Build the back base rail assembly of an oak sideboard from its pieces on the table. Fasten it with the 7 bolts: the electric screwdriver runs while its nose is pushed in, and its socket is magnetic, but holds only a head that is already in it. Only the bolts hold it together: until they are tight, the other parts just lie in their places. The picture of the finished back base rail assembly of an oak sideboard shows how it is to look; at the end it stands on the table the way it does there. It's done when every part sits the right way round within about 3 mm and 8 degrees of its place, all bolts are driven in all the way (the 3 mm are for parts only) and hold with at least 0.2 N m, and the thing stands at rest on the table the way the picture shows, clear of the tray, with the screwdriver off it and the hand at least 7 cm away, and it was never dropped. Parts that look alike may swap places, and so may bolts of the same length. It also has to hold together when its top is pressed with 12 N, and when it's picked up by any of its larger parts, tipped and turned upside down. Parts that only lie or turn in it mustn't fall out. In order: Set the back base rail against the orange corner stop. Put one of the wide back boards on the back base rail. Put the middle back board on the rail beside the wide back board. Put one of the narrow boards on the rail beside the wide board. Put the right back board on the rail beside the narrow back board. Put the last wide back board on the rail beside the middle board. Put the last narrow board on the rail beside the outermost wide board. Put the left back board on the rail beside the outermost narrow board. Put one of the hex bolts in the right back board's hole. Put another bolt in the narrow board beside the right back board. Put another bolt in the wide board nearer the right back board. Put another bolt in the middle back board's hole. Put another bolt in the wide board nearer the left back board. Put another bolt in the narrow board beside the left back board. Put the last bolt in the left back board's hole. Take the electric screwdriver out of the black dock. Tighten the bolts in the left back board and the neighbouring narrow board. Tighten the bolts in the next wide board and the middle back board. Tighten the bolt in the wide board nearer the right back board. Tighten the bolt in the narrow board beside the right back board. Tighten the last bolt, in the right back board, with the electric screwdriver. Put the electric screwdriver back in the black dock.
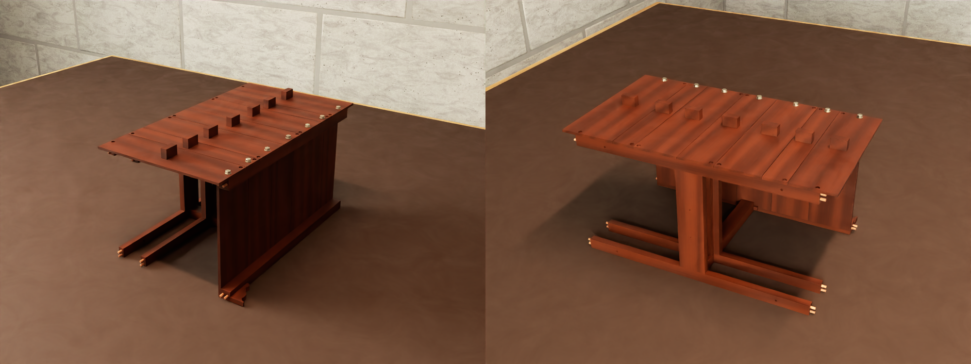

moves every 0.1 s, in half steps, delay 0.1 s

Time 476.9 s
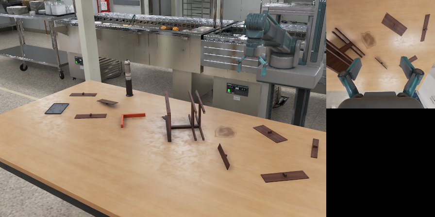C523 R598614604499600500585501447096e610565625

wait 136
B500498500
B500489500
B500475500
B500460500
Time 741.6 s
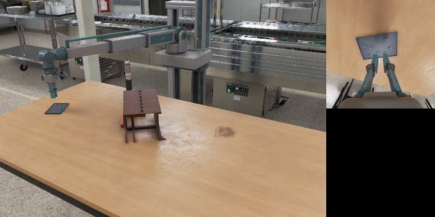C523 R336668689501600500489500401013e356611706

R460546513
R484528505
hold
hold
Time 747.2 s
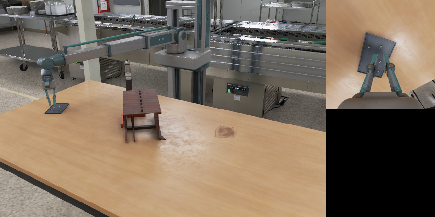C523 R336677685505599487405501469013e351621710

R510502486492574500500
R507502490494554500500
hold
hold
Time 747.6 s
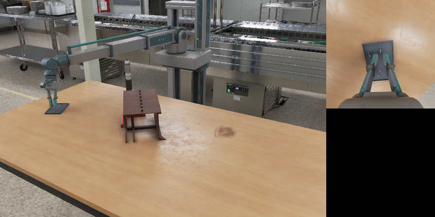C523 R338678682498598481401501515013e356622711

hold
R500500500500502500500
hold
hold
hold
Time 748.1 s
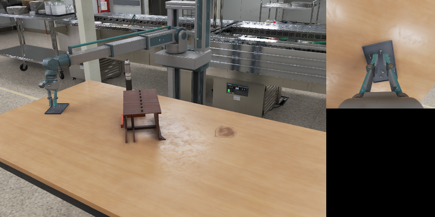C523 R338678682497598480402501521013e357622711

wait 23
R499506496
R498514487
R496526478499500502500
R495532474
R495532475
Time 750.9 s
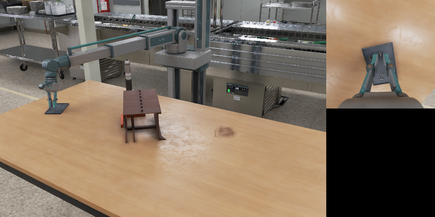C523 R337680680496598480402501521013e357623710

R496530484
R498524491
R499518496
hold
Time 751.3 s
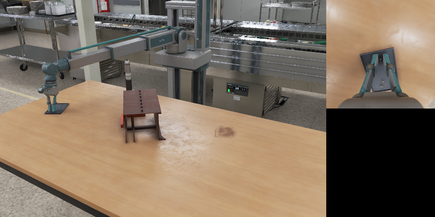C523 R337685678496598480402500521013e357628707

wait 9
R500500500498502499500
R500498500498502499493
R500498500498502499493
R500498500500502500487
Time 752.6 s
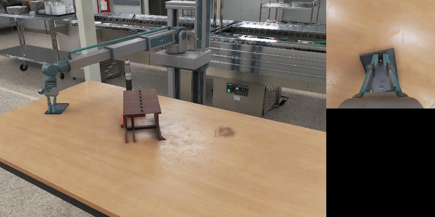C523 R337685677496598480402500521013e357629707

R500500500500500500500
R500500500
hold
hold
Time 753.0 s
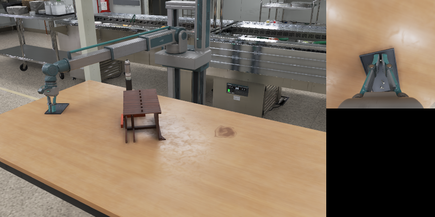C523 R337685677496598479402501522007e357629707

hold
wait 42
R500498500
R504482499500498500500
R509462497501494502500
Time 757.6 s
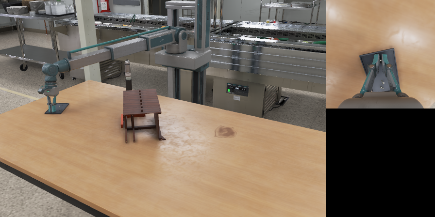C523 R337685677496598479402501522006e357629707

R532446485510474509500
R558438474518452518500
R581440462524430524500
R592444457525420528500
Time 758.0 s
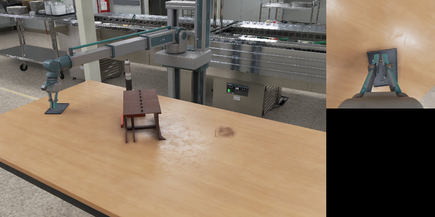C523 R342678675494598483400495507006e361623704

R597448456527414529500
R597452454529414530500
R599452451529412528500
R599452451531412528500
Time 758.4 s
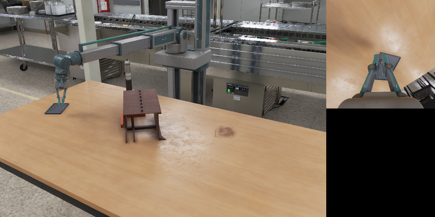C523 R356670668484598492409482462006e378615694

R601452451532412526500
R600452453534414527500
R602450454536414526500
R602448454538414526500
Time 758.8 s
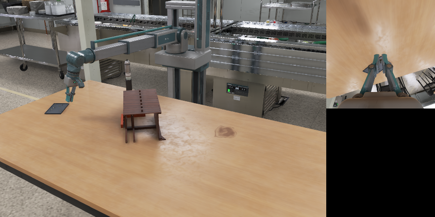C523 R371662661472596499439481423006e398609684

R602448454538414526500
R604446454541416525500
R601448456542416525500
R599448455544418526500
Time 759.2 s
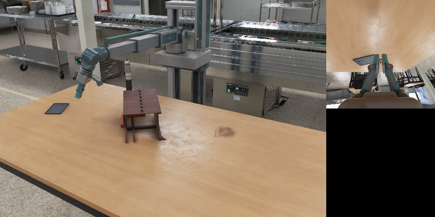C523 R387654654458591502481494402006e419605676

R598450452547418525500
R599448449549420525500
R602450447551422526500
R604450448553422526500
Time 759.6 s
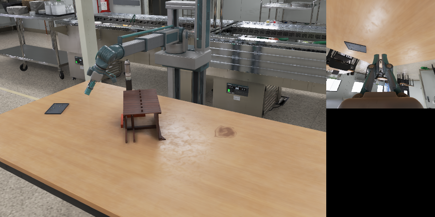C523 R402646647445584503523519405006e439601669

R604450446555424527500
R604448446556424528500
R606448447556426528500
R608448447558428528500
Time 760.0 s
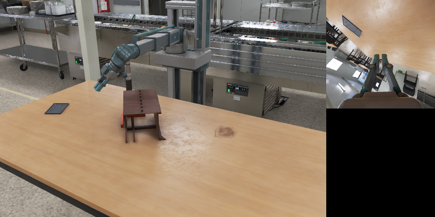C523 R418638639433574501553548430006e460599663

R609448450560428522500
R611448450562428517500
R611448452565430513500
R608450453566434516500
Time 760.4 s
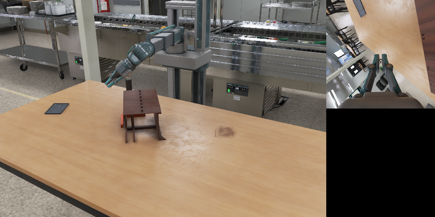C523 R434630631425566496565571472006e479596658

R602456454566436524500
R597464454565438534500
R596472454563438540500
R596480452560438543500
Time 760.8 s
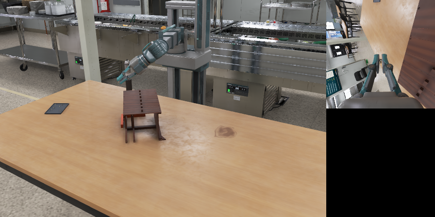C523 R450624624419558492556580520006e496593653

R601488449561440548500
R606494447560442550500
R611506444560446556500
R614518441560448558500
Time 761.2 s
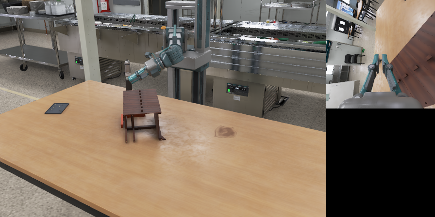C523 R465621616411542481523577559006e514599652

R612532440562452558500
R612542440564456559500
R609552445564460559500
R604560448565464562500
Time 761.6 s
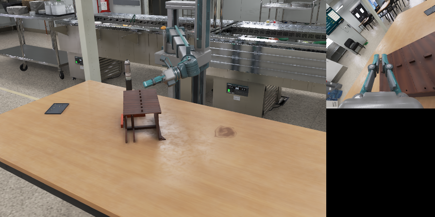C523 R482626607408522468485554582006e531612650

R598568452565466562500
R589574454561470560500
R563572458548478548500
R532566464533486535500
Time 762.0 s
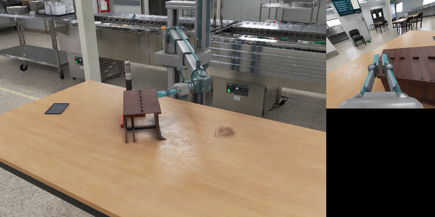C523 R497636599410505457458515589006e544630649

R506554475
R495538484510496509500
R492524491
hold
